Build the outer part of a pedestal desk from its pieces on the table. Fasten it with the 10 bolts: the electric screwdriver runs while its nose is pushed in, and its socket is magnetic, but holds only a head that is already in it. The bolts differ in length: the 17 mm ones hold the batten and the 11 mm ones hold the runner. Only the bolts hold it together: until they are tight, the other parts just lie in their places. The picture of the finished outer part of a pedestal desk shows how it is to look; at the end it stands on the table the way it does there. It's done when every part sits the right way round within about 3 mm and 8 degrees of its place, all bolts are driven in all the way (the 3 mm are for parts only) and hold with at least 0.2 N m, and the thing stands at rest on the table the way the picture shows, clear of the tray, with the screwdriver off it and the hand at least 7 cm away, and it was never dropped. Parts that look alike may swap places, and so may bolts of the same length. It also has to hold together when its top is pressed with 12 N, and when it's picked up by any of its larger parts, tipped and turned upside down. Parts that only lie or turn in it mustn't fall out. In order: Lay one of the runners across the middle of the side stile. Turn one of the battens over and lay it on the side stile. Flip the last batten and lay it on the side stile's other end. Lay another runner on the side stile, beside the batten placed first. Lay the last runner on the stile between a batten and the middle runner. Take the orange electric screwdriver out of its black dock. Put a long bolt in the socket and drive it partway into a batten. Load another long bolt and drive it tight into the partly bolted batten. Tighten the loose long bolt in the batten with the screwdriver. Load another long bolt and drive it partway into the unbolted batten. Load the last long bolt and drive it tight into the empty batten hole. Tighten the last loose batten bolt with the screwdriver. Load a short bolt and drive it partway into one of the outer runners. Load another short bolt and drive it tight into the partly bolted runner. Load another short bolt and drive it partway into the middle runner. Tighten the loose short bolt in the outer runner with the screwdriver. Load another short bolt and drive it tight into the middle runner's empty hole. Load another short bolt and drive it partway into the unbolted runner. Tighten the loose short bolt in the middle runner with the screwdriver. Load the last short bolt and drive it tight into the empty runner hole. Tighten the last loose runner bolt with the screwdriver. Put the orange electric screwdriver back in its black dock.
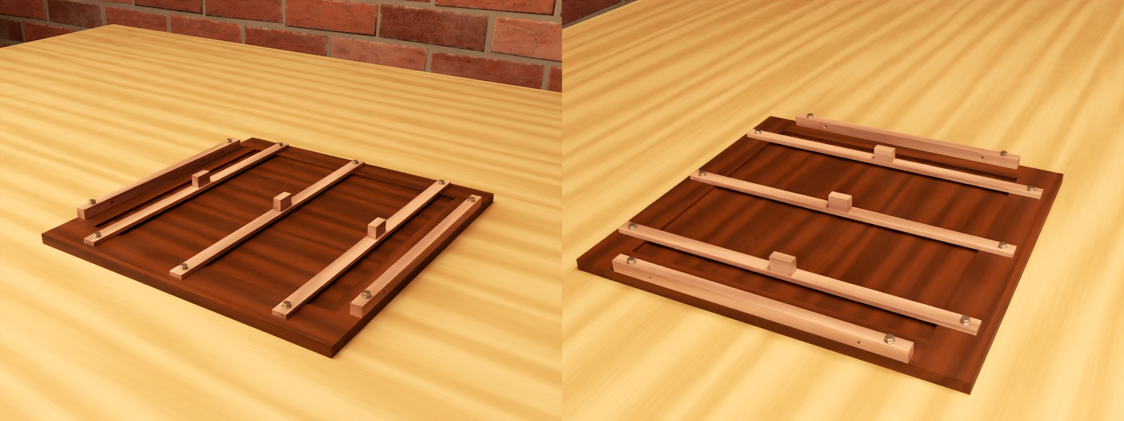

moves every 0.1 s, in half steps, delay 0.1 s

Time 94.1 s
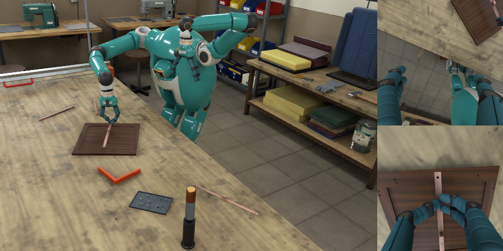C528 R412710653505600500600495506000t500493642i512507644m488507644e384643723 L505639645500600500421500561126t500575645i512426647m488426647e578579662

R500518498
R501516498
R501514496
R499508496
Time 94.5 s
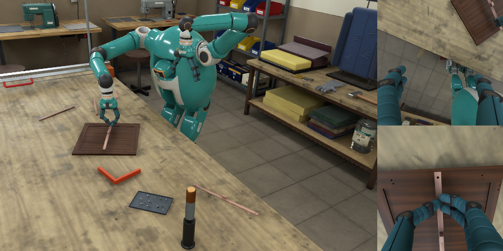C528 R412714652505600500600495506000t500493642i512507644m488507644e385645722 L505639645500600500421500561126t500575645i512426647m488426647e578579662

R500504500
hold
hold
hold
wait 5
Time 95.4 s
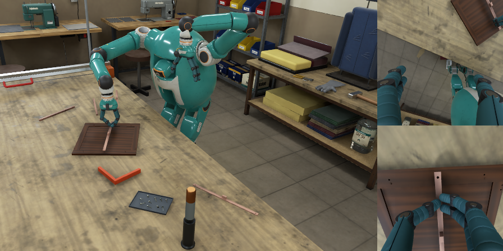C528 R412715652505600500600495506000t500493642i512507644m488507644e385645722 L505639645500600500421500561126t500575645i512426647m488426647e578579662

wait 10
R500502498t500510495i500492497m500493497
R501506498t500508496i500494498m500495498
R501508498t500506497i500496498m500496498
R500508500m500497498
R500508500t500504498i500497498
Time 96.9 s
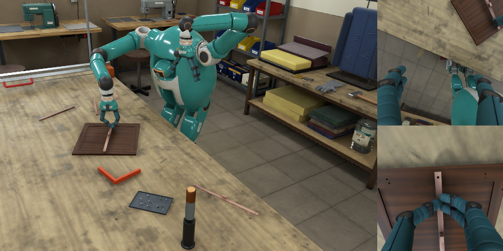C528 R412716652505600500600495506000t500493642i512507644m488507644e386646722 L505639645500600500421500561126t500575645i512426647m488426647e578579662

R500508498i500497499m500498499e503496497
R500506498t500503499i500498499
R500504498
Rt500502499
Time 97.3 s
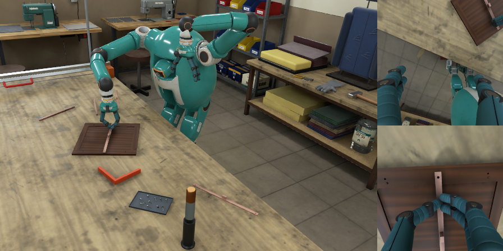C528 R412717652505600500600495506000t500493642i512507644m488507644e386645721 L505639645500600500421500561126t500575645i512426647m488426647e578578662

hold
Rm500499500
hold
hold
hold
